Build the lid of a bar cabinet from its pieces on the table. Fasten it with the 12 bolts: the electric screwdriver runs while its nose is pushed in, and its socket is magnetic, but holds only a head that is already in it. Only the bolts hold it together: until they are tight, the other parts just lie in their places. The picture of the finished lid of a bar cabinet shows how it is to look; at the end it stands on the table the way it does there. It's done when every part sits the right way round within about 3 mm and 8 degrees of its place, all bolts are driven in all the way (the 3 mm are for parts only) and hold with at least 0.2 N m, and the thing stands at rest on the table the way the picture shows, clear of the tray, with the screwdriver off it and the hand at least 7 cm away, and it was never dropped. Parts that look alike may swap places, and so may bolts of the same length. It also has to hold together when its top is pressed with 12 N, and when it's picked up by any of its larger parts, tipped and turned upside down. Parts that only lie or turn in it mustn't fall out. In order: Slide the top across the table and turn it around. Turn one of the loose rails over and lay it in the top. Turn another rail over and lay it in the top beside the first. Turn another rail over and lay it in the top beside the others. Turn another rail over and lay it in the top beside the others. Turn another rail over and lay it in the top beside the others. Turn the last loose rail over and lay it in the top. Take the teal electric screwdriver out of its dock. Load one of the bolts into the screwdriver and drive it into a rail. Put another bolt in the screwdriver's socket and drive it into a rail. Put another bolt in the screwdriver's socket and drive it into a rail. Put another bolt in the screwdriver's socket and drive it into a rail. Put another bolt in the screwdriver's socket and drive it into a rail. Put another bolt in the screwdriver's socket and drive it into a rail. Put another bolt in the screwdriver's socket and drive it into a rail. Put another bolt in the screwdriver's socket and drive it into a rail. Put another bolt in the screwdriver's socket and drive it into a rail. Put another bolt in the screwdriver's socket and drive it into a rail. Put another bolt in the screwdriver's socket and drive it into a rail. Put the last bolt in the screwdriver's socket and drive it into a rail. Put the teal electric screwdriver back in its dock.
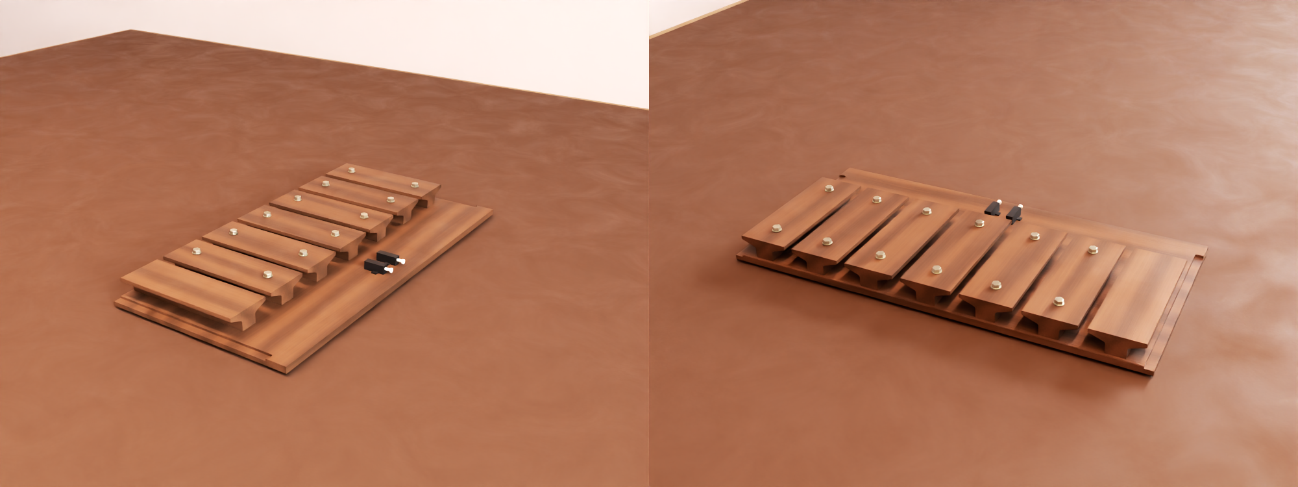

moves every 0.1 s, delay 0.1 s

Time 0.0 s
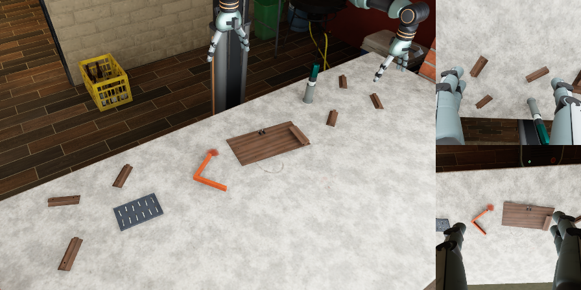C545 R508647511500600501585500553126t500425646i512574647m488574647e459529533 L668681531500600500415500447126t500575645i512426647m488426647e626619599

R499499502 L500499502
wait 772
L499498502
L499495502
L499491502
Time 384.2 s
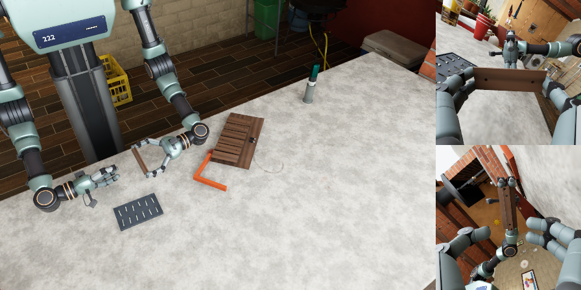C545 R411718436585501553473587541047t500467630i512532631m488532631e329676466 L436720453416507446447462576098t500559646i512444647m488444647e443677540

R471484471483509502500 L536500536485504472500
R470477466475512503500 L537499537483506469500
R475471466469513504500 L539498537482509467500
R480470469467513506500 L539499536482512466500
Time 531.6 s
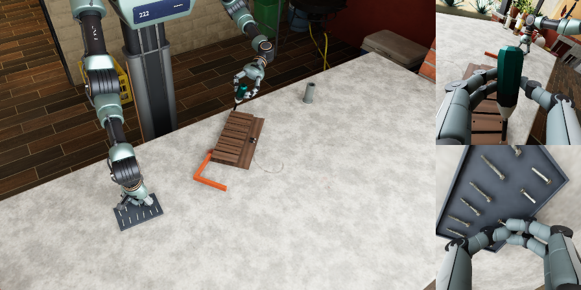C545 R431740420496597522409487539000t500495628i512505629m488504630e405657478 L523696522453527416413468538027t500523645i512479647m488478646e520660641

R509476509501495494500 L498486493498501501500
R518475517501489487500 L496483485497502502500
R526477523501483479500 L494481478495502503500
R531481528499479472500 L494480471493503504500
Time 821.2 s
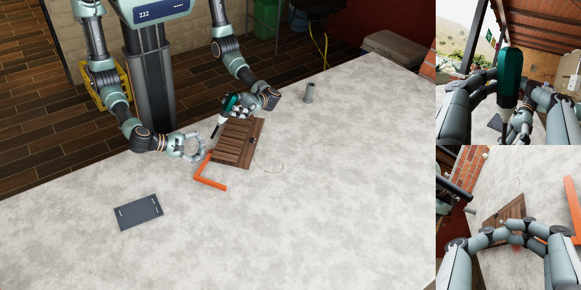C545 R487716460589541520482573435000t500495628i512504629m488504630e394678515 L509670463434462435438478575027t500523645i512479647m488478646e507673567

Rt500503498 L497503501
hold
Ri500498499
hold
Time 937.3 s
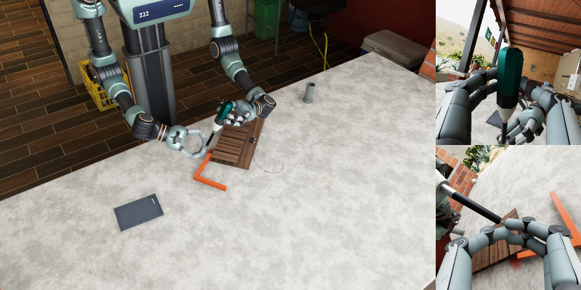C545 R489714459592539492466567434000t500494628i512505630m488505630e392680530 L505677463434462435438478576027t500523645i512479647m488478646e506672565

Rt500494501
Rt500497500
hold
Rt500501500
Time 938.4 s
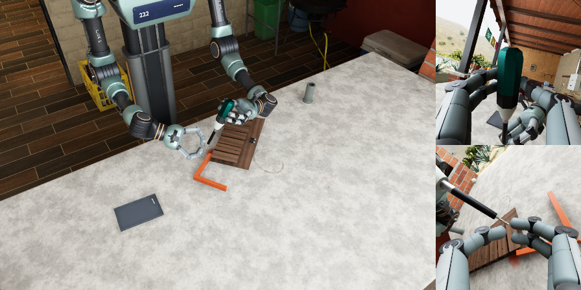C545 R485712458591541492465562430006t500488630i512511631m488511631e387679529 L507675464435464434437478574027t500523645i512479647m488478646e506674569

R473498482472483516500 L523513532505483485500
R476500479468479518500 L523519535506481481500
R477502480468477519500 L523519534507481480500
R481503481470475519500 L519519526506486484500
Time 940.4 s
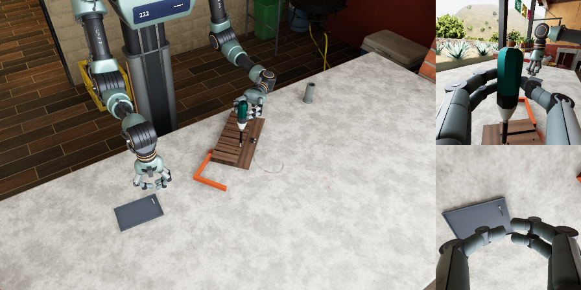C545 R445724420499600500594501534006t500488630i512511631m488511631e406666489 L522691482455495411411499545027t500523645i512479647m488479646e505679599

R494512498500494503500
R498507502
R500502502
R500499501
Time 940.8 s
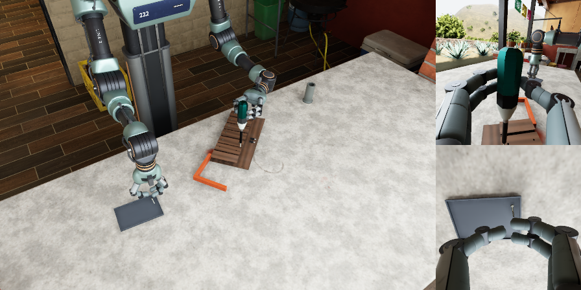C545 R442728418494600500590505543006t500488630i512511631m488511631e407666488 L522691482455495411411499545027t500523645i512479647m488479646e505679599

hold
hold
hold
hold
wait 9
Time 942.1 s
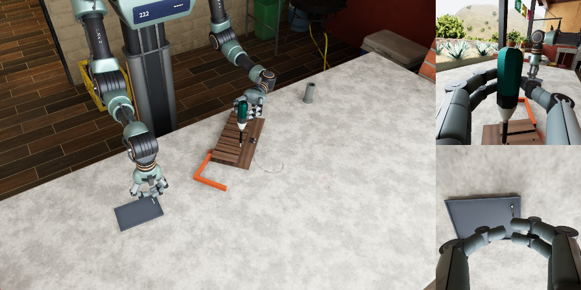C545 R443728418494600500590505542006t500488630i512511631m488511631e407666488 L522691482455495411411499545027t500523645i512479647m488479646e505679599

hold
hold
hold
hold
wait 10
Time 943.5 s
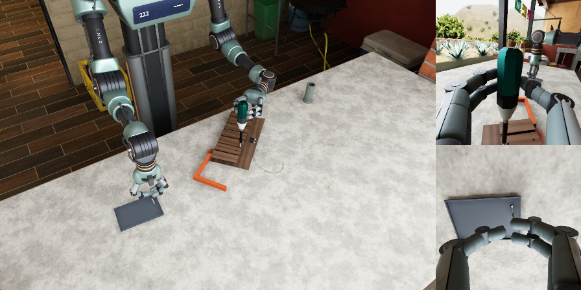C545 R443728418494600500590505542006t500488630i512511631m488511631e407666489 L522691482455495411411499545027t500523645i512479647m488479646e505679599

hold
hold
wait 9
L498499500
L497499499
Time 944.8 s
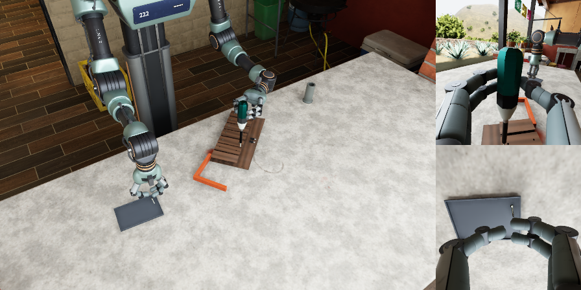C545 R443728418494600500590505542006t500488630i512511631m488511631e407666489 L522691482455495411411499545027t500523645i512479647m488479646e505679599

L495500498
L495501498
L494501498
L495501498
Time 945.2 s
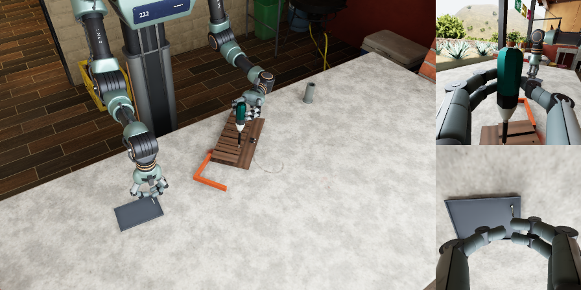C545 R443728418494600500590505542006t500488630i512511631m488511631e407666489 L520692481455495411411499545027t500523645i512479647m488479646e503679598

L495501498
L495502499
L496502500
L498503501
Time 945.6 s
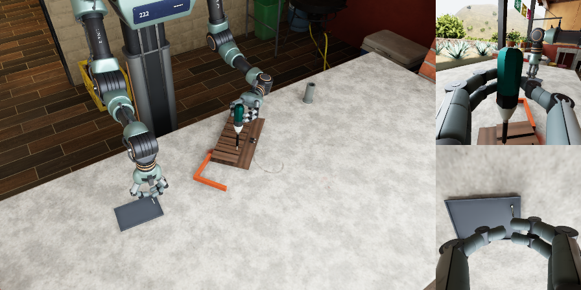C545 R443728418494600500590505542006t500488630i512511631m488511631e407666489 L518693480455495411411499545027t500523645i512479647m488479646e501679597

L499503502
L499503502
L499504502
L499498501
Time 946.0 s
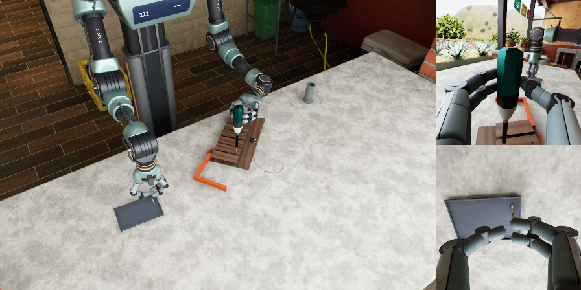C545 R442728418494600500590505542006t500488630i512511631m488511631e407666489 L518694480455495411411500545027t500523645i512479647m488479646e501679596

hold
hold
hold
hold
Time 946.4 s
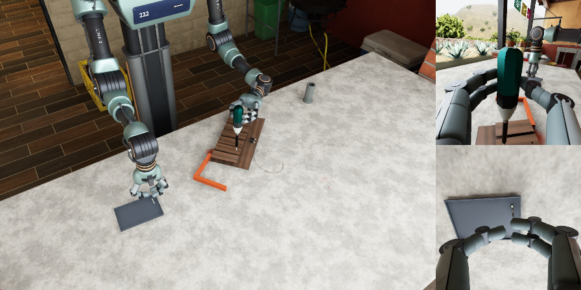C545 R443728418494600500590505542006t500488630i512511631m488511631e407666488 L518694480455495411411499545027t500523645i512479647m488479646e501679597

hold
hold
hold
hold
hold
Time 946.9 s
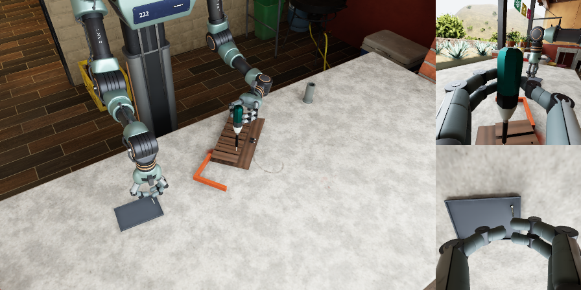C545 R443728418494600500590505542006t500488630i512511631m488511631e407666489 L518694480455495411411499545027t500523645i512479647m488479646e501679597

hold
hold
hold
hold
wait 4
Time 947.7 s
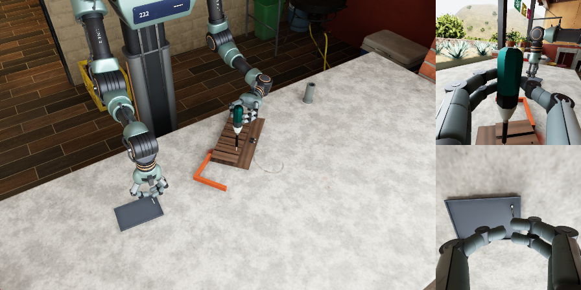C545 R443728418494600500590505542006t500488630i512511631m488511631e407666488 L518694480455495411411499545027t500523645i512479647m488479646e501679597

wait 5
L499498501
L499497501
L499496502
hold
hold
L500500501m500521492
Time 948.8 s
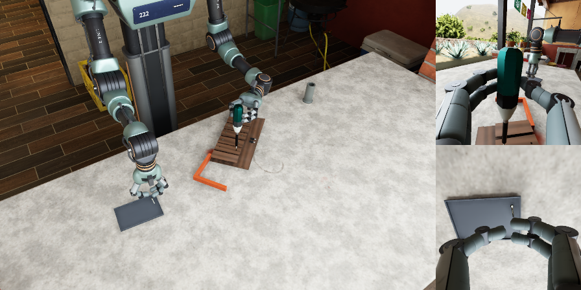C545 R443728418494600500590505542006t500488630i512511631m488511631e407666488 L518694480455495411411499545027t500523645i512479647m488479646e501679597

L500502501
L500503501
L499504501
L499504501
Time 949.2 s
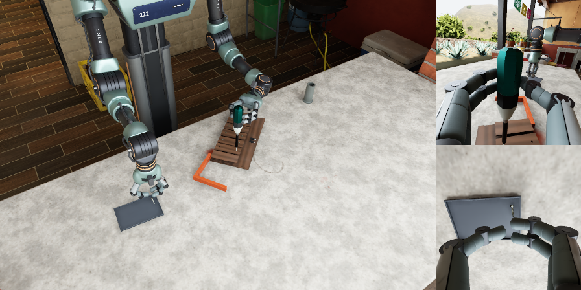C545 R443728418494600500590505542006t500488630i512511631m488511631e407666489 L518695480455495411411499545027t500523645i512479647m488479646e501679597

L499504501
L499504501
L498505502
L498504502
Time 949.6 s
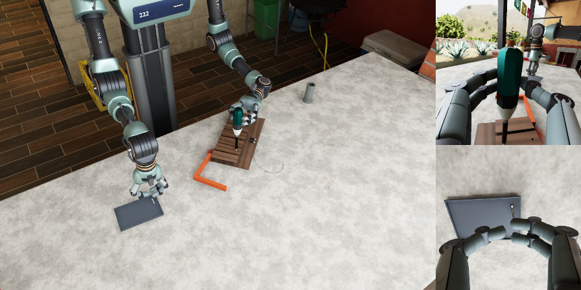C545 R443728418494600500590505542006t500488630i512511631m488511631e407666489 L518697480455495411411499545027t500523645i512479647m488479646e501679596

L499503501
L500498501
hold
hold
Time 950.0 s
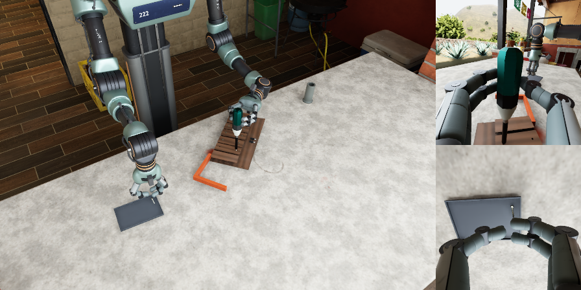C545 R443728418494600500590505542006t500488630i512511631m488511631e407666488 L518698480455495411411499545027t500523645i512479647m488479646e501679596

hold
hold
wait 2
L499499501
L499502501
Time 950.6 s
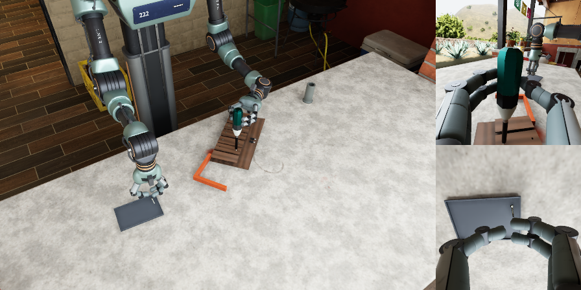C545 R443728418494600500590505542006t500488630i512511631m488511631e407666489 L518698480455495411411499545027t500523645i512479647m488479646e501679596

L499504501
L500505501
hold
L500504501
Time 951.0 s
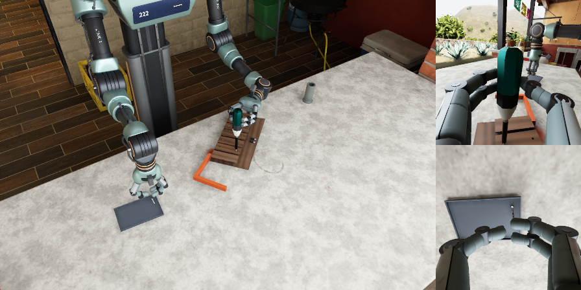C545 R442728418494600500590505542006t500488630i512511631m488511631e407665488 L518698480455494411411500545027t500523645i512479647m488479646e501679595

L500504501
L500504501
L500504502
L500504502
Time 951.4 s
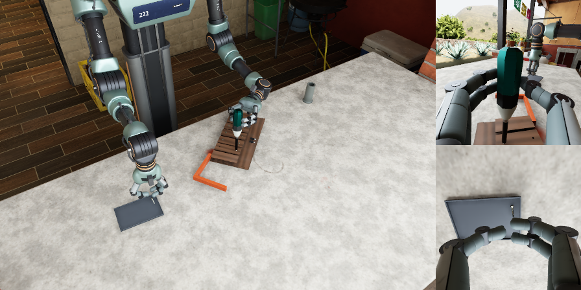C545 R442728418494600500590505542006t500488630i512511631m488511631e407665488 L518699480455494411411500545027t500523645i512479647m488479646e501679595

L500504503
hold
L499505502
hold
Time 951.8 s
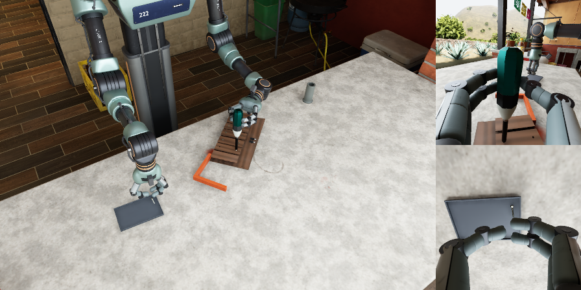C545 R442728418494600500590505542006t500488630i512511631m488511631e407665488 L518699480455494411411500545027t500523645i512479647m488479646e502679595

L498504502
hold
L499505501
hold
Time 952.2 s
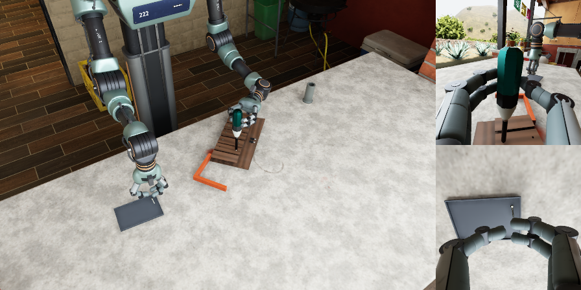C545 R442728418494600500590505542006t500488630i512511631m488511631e407665488 L518699480455494411411500545027t500523645i512479647m488478646e501679595

hold
L500504501
L500505501
hold
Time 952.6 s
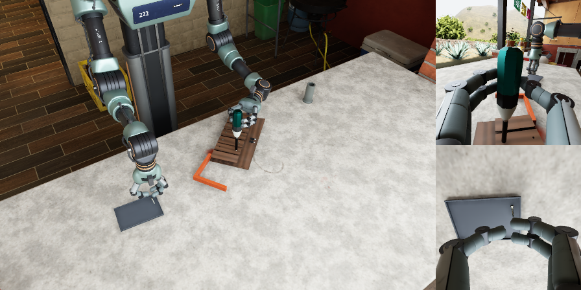C545 R442728418494600500590505542006t500488630i512511631m488511631e407665488 L518700480455494411411500545027t500523645i512479647m488479646e501679595

L500505502
hold
hold
hold
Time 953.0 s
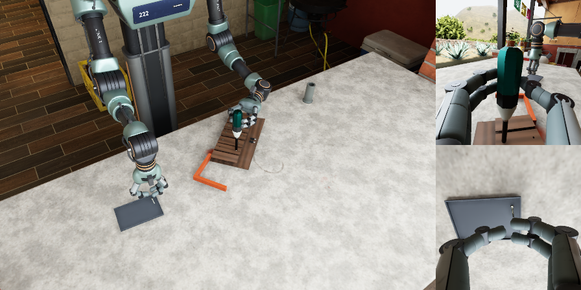C545 R442728418494600500590505542006t500488630i512511631m488511631e407665488 L518700480455494411411500545027t500523645i512479647m488479646e501679595

hold
L500505503
hold
hold
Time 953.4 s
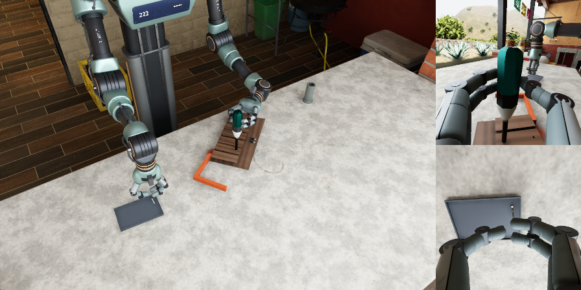C545 R442728418494600500590505542006t500488630i512511631m488511631e407665488 L518700480455494411411500545027t500523645i512479647m488479646e502679595

hold
L500505501
hold
L499505502
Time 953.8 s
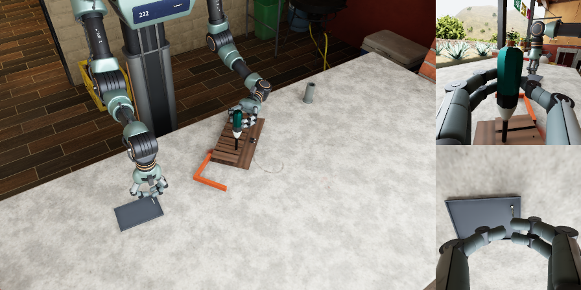C545 R442728418494600500590505542006t500488630i512511631m488511631e407665488 L518700480455494411411500545027t500523645i512479647m488479646e502679594

hold
hold
L500505502
hold
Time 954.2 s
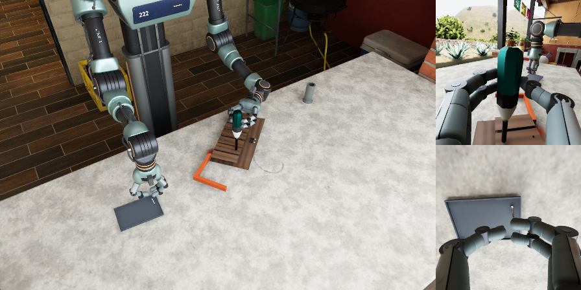C545 R442728418494600500590505542006t500488630i512511631m488511631e407665488 L518700480455494411411500545027t500523645i512479647m488478646e501679595

hold
hold
L500505502
hold
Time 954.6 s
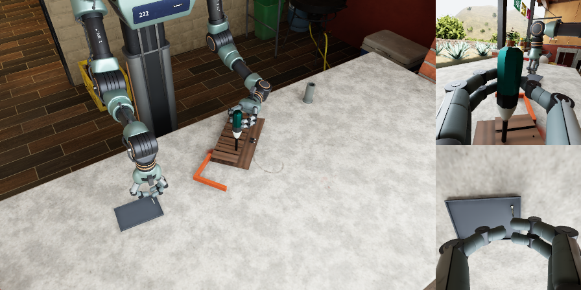C545 R442728418494600500590505542006t500488630i512511631m488511631e407665488 L518700480455494411411500545027t500523645i512479647m488479646e502679595

hold
hold
L500505502
hold
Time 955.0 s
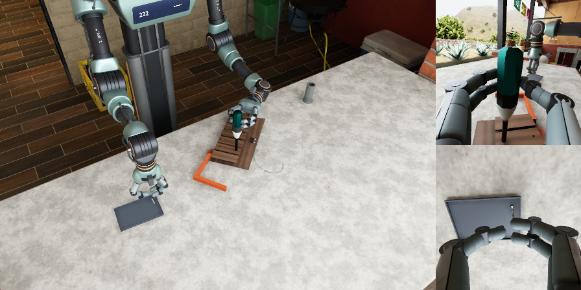C545 R442728418494600500590505542006t500488630i512511631m488511631e407665488 L518701480455494411411500545027t500523645i512479647m488479646e502679595

hold
hold
L500505501
hold
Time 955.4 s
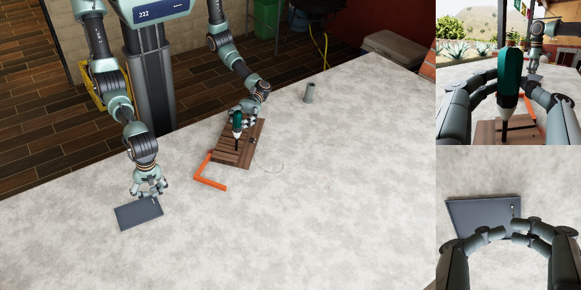C545 R442728418494600500590505542006t500488630i512511631m488511631e407665488 L518701480455494411411500545027t500523645i512479647m488479646e502679594

L499505502
hold
L500505502
Li500521493m500520493
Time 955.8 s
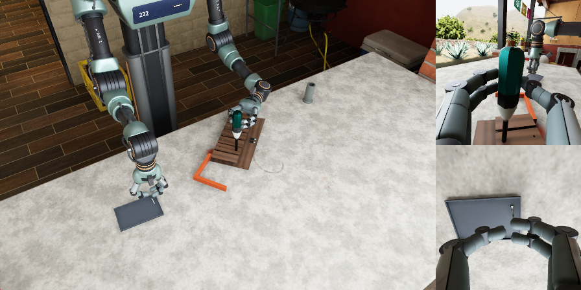C545 R442728418494600500590505542006t500488630i512511631m488511631e407665488 L518701480455494411411500545027t500524646i512480646m488480645e502679594

L499505503501501500500t500471487i500520493
Lt500472487i500522492
L500505502m500521492
Lt500473488
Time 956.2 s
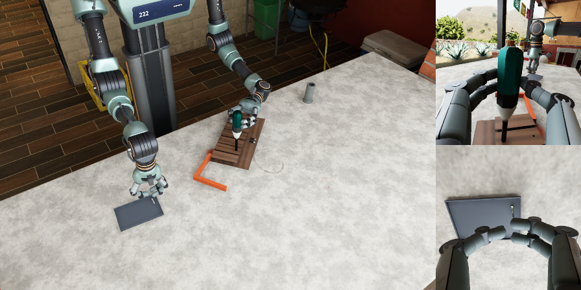C545 R442728418494600500590505542006t500488630i512511631m488511631e407665488 L518701480455494411411500546027t500523645i512479647m488478646e502679594

hold
hold
L500506502
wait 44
Rt500498500i500501500m500501500
R499501500t500490501i500510500m500510500
